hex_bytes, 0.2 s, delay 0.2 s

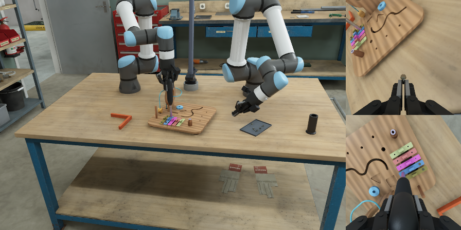R -50 584 1477, 1 100 -2, -81 0 -58, 30. L 291 716 1395, -65 71 27, 73 49 47, 3. Camera 796, -2 46 89, 100 5 0

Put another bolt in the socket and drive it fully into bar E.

800801806800800800C258BF80288A8CA9AD580FFF
